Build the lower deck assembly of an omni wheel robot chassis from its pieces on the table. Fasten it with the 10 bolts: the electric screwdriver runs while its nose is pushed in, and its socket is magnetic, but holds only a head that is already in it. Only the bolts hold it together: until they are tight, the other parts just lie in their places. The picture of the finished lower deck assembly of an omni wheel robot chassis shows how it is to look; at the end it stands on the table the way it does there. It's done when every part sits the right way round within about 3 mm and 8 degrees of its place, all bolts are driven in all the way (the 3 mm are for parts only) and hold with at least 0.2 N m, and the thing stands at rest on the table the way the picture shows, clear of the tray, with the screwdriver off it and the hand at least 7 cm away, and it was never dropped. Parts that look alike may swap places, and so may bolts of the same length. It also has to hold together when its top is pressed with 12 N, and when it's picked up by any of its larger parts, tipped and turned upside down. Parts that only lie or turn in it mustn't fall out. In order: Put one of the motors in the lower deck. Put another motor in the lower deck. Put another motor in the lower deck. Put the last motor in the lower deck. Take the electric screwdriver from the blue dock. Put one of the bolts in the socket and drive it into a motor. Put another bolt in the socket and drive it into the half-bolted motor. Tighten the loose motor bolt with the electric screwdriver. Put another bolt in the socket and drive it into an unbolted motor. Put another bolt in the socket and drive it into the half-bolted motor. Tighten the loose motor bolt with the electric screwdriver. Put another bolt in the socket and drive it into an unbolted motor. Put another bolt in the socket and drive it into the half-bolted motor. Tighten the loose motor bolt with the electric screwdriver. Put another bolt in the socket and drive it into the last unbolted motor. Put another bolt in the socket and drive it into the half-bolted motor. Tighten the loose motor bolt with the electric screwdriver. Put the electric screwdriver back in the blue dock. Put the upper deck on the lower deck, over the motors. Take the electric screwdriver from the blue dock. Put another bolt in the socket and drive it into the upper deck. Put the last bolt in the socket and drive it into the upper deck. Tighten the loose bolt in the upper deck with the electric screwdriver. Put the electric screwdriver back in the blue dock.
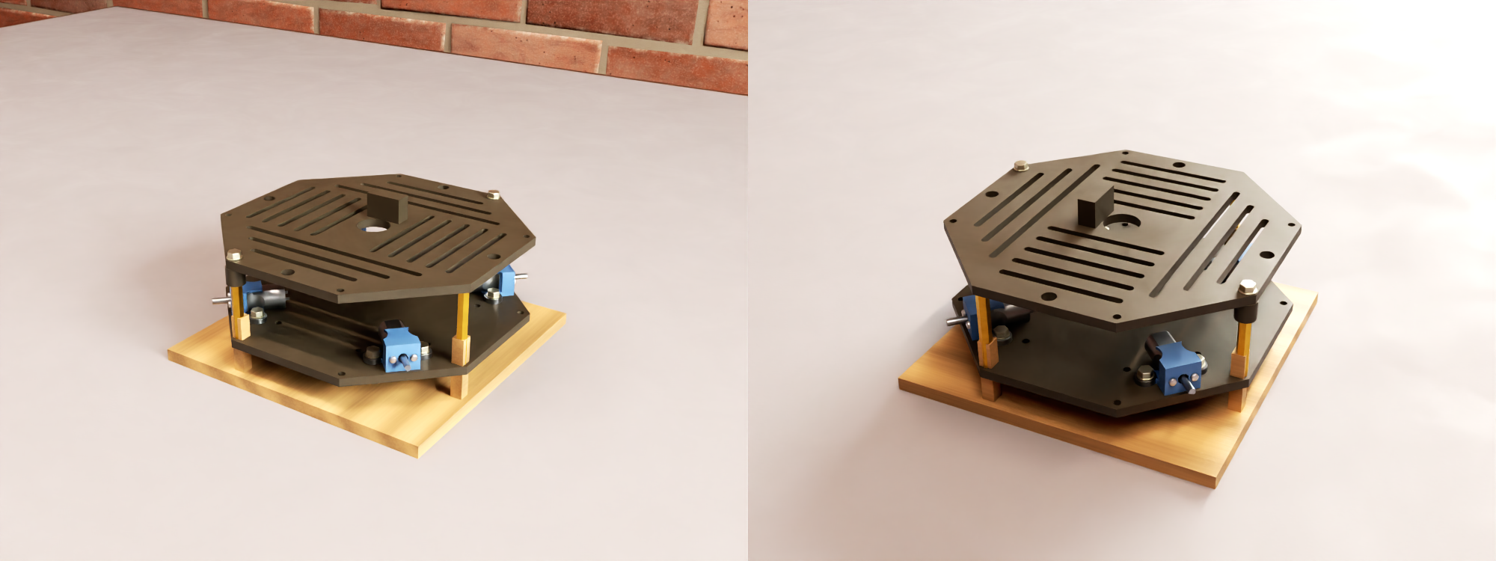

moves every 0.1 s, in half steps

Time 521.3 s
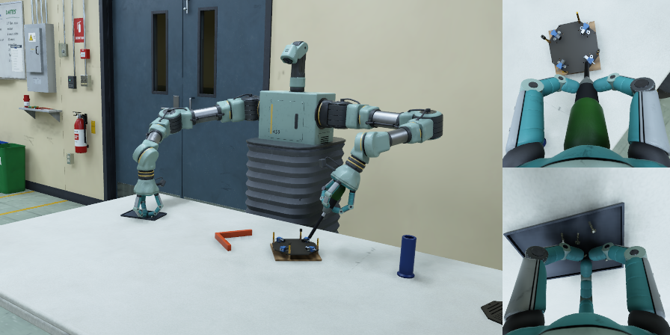C510 R405631701501600501545500411010t500487632i511507633m489507632e419545765 L564597623451587497464483592024t500520631i515489632m481492632e653532661

Rt500504501i497498501m503498501 L500494502
Ri496498500m504498500 L500490502
Rt500505500i495497500m504497500 L499482504
Rt500505500i495497500m505497500 L493466507498502498500
Rt500505500i496498500 L484450511499504496500
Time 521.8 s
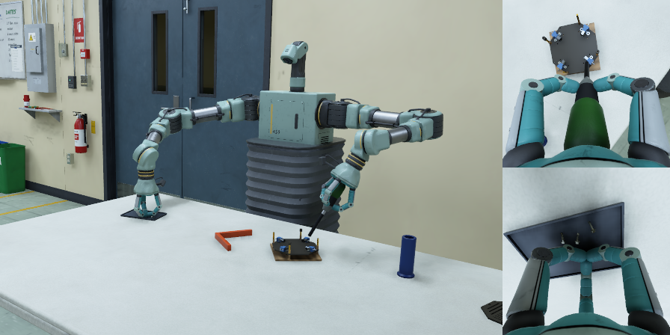C510 R405631701501600501545500411000t500492633i507504633m493504633e419545765 L564595623451587497464483592024t500520631i515489632m481492632e653532661

Rt500501499i498499499m502499499 L467432516496508489500
Rt500502497i496498496m504497496 L451420524497512485500
Ri496497495m504497495 L433408531494516479500
Rt500505497i494497496m506497496 L423402535494518477500
L415404542493520472500e395438438
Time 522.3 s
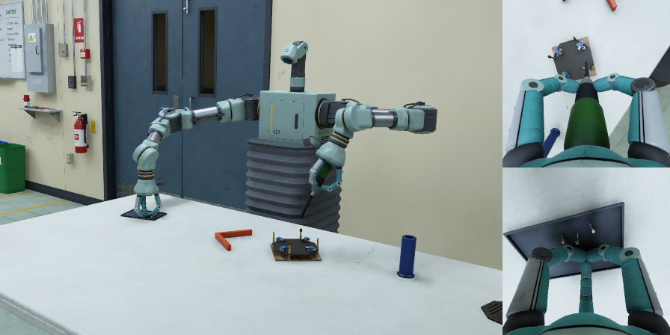C510 R405631701501600501545500411000t500492632i507504633m493504632e419545765 L553579627461592498472490595024t500520631i515489632m481492632e644527655

L409410542493522470500
Rt500504498 L404416546494524468500
R501498504 L400420545496524469500
R501490504 L396426548496526469500
R502480502 L395432550497526469500
